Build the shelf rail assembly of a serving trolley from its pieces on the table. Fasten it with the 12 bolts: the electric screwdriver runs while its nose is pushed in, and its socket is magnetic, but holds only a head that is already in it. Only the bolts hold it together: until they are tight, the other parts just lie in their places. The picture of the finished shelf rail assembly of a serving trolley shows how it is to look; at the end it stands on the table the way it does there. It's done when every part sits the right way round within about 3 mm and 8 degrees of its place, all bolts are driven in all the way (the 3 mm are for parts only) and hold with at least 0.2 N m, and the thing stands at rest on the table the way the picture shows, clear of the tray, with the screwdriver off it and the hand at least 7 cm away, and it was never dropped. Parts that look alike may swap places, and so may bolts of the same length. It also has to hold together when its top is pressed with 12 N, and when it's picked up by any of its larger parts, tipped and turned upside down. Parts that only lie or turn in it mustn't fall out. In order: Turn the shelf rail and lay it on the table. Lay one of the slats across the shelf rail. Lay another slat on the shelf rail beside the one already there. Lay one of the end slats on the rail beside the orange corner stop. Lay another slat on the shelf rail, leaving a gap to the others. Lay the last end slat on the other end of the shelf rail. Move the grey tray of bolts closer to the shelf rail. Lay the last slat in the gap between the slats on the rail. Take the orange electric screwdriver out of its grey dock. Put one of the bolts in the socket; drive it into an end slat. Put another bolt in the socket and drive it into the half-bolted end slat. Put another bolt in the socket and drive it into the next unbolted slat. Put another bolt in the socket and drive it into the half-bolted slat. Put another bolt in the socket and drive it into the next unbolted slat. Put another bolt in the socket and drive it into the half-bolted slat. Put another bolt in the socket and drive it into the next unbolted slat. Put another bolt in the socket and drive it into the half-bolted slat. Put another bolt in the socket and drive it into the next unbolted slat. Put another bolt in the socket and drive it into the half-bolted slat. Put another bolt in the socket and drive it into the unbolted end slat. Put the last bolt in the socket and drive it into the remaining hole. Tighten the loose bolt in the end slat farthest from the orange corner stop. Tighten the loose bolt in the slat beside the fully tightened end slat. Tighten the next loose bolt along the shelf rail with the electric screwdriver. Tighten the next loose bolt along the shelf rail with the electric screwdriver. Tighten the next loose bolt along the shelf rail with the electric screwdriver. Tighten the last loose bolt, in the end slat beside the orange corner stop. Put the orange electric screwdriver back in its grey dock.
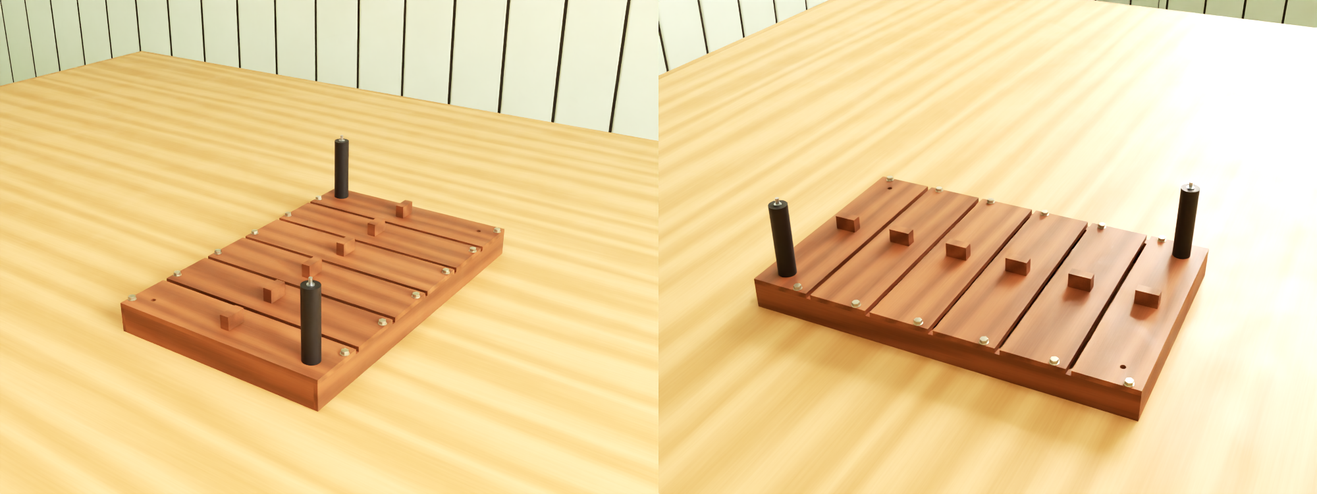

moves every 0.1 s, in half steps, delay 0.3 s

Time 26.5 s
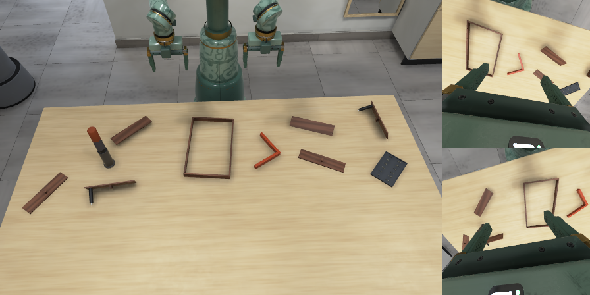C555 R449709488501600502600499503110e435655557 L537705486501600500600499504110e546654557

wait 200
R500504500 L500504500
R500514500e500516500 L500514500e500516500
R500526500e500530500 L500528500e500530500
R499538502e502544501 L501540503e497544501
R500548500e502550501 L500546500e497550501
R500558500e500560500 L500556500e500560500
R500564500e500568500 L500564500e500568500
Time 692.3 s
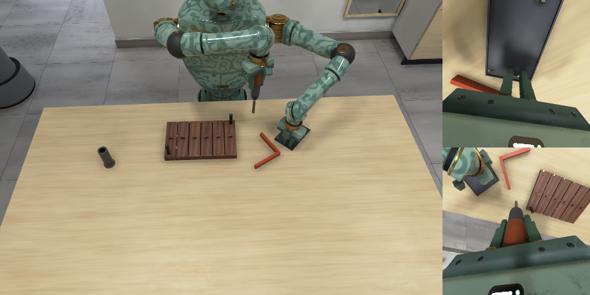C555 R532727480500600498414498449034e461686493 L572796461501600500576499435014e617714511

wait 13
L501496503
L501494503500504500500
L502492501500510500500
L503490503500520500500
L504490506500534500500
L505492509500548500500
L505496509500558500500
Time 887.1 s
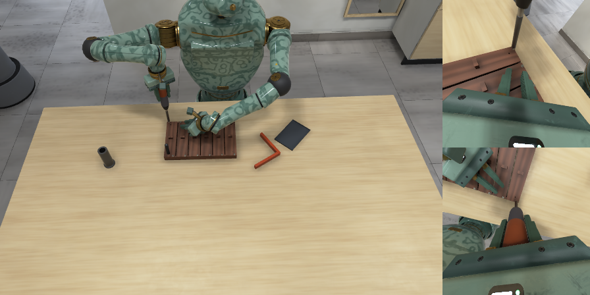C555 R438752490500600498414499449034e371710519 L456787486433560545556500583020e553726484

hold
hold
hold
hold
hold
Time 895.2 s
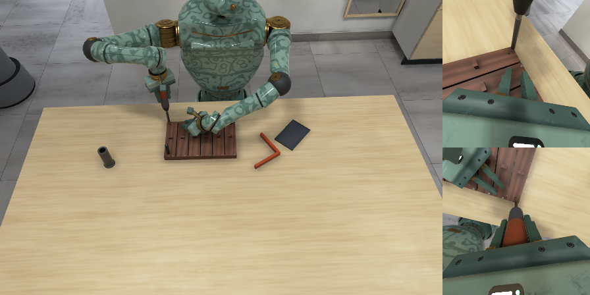C555 R438753490500600498414499449034e372711518 L456787486433560545556500583020e553726484

hold
hold
hold
hold
R498512499
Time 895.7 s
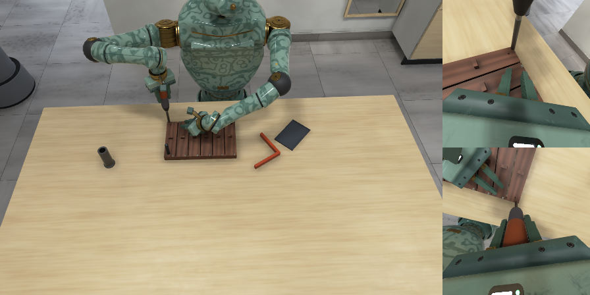C555 R439754490499600498414499449034e372711518 L456787486433560545556500583020e553726484

hold
hold
hold
R499512502
hold
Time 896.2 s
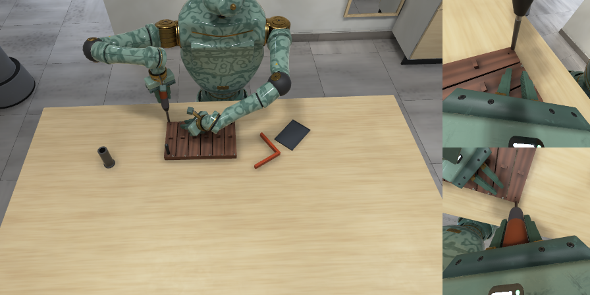C555 R438754490500600498414499449034e371711518 L456787486433560545556500583020e553726484

hold
hold
hold
R498512499
hold
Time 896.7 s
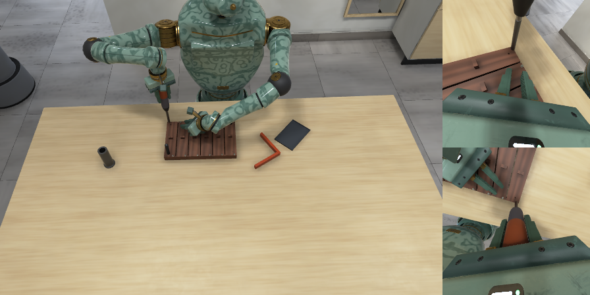C555 R438754490500600498414499449034e371711519 L456787486433560545556500583020e553726484

hold
hold
hold
R500512500
hold
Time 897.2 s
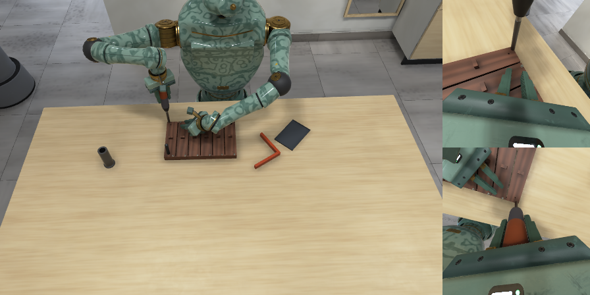C555 R438754490500600498414499449034e371711519 L456787486433560545556500583020e553726484

hold
hold
L500500500
hold
R500510500500500500500
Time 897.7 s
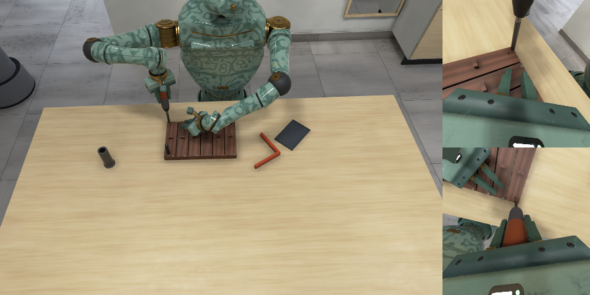C555 R438754490500600498414499449034e371711519 L456787486433560545556500583020e553726484

hold
hold
hold
hold
hold
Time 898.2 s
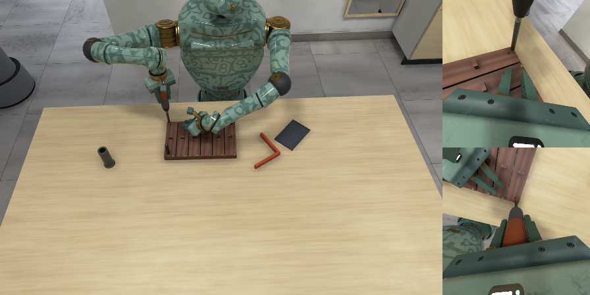C555 R439754490500600498414499448034e371711519 L456787486433560545556500583020e554726484

hold
hold
hold
hold
hold
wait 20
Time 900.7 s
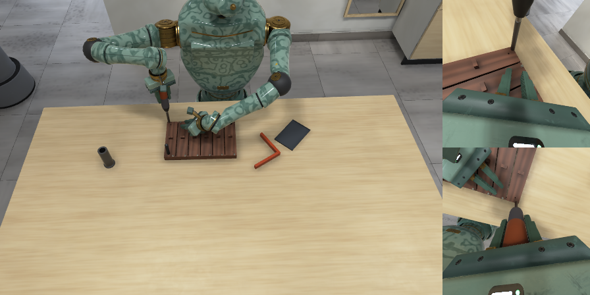C555 R439754490500600498414499448034e371711519 L456787486433560545556500583020e554726484

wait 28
R500508500
R501506498 L500504500
R501504498 L499506502
R500502500 L499508502
R500498500 L502508501
R500496500 L502506501
R500494500 L500504500
R500492500
R499488502 L499506502
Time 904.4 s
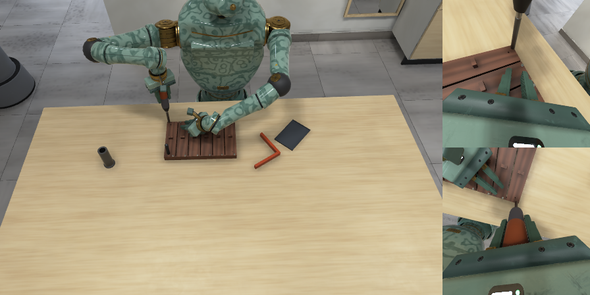C555 R439754490500600498414499448034e372711518 L456789486433560545556500583020e553727484

R500478500
R500472500
R502466501
R501458503
R499450502 L503500499
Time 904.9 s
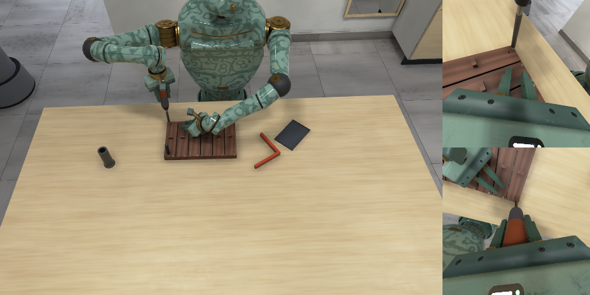C555 R438751490500600498414499448034e372710519 L456789486433559545556500583020e554727484

R499446502 L503492497
R501442503 L511478494e507474498
R501442503 L521464491
R501446496 L538462481500498500500
R503454488 L553470469501494503500
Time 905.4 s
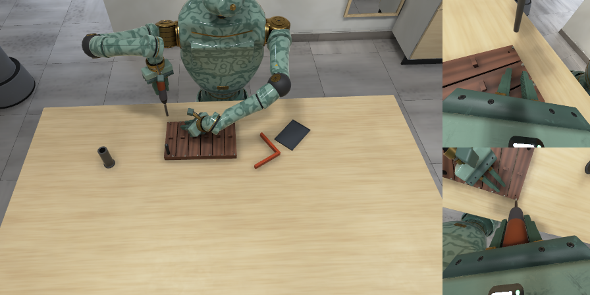C555 R438740490500600498414499448034e373705518 L456788486433559545556500583020e554727484

R506466474 L567482462504488506500
R508478464 L574492460503486508500
R511488455 L577500457505484510500
R514492449 L579502454505482510500
R512496449 L580502450507482509500
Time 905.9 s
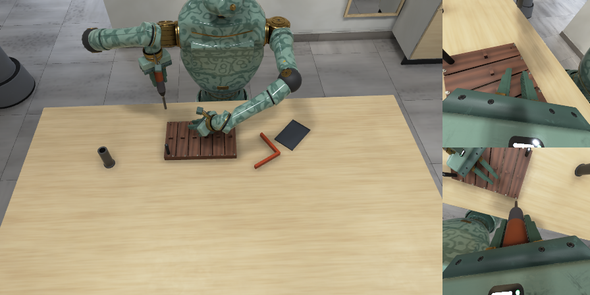C555 R439728487500600498414499448034e376698517 L467780479430558542551500586020e565721484

R511496451 L577504453505484509500e558518521
R512496449 L560510463503486508500
R512498447 L540514475502490505500
R513502445 L516518487503494503500
R515502441 L500520496501498503500
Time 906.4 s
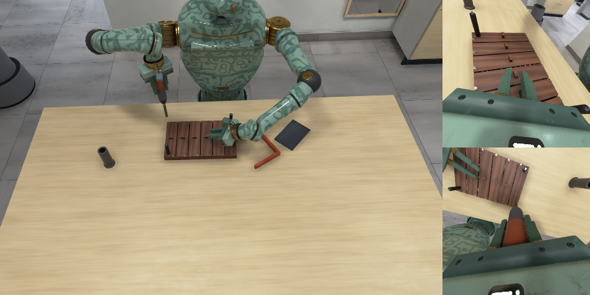C555 R441727474500600499414499448034e382695511 L487781467420550533537500593020e584727488

R516496444 L493516502
R514494448 L495510502
R512494449 L497504501
R510498448
R509506454
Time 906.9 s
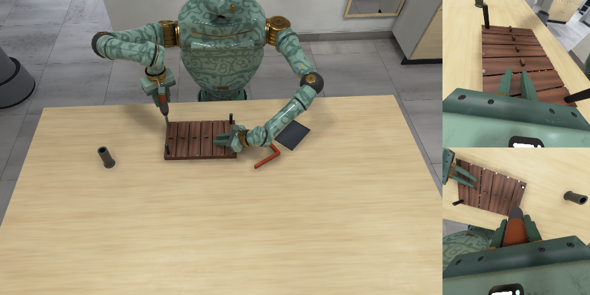C555 R445727459499600499414499448034e390693503 L491786463416546529533499594020e587732489

R510518465
R507532481
R507542494
R504548500
R504550501
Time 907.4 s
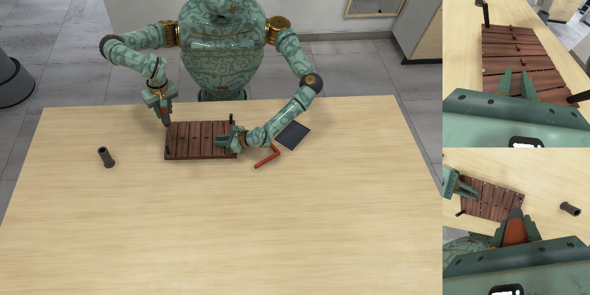C555 R448729446499600498414499448034e399693497 L491786463416546529533499594020e586732489

R501548503
R497544501
R497532501
R497518501
R499506502
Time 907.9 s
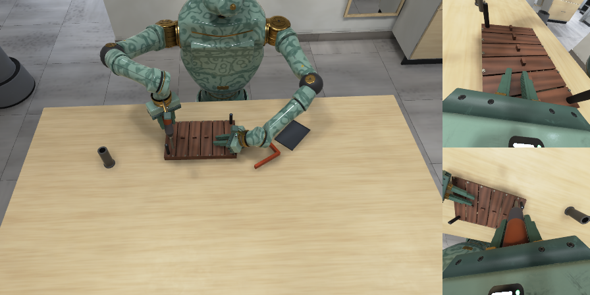C555 R449742445499600498414499448034e397701495 L491786463416546529533499594020e586732489

hold
hold
hold
hold
hold
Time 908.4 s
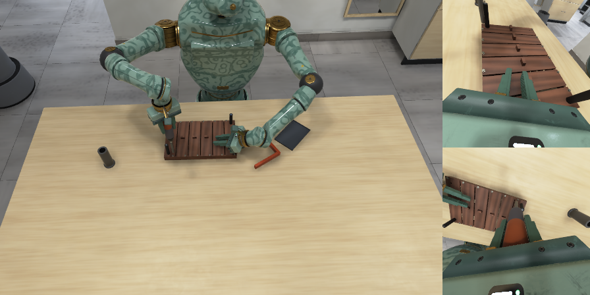C555 R448747445500600498414499448034e396704495 L491786463416546529533499594020e586732489

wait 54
R499498502
R497502501
R496506499
R495510496
R493512495
R495512496
R498510499
R501506503
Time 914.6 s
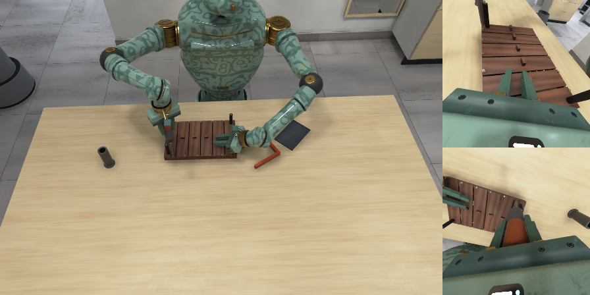C555 R447749444500600498414499448034e395705495 L491786463416546529533499594020e586732489

R499504502
R499504502
R499506502
R502504501
R501506498
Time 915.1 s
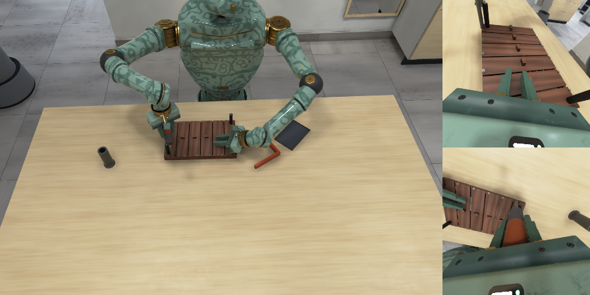C555 R447753443500600498414499448034e395707495 L491786463416546529533499594020e586732489

R500508500
hold
R498508499
R498510499
hold
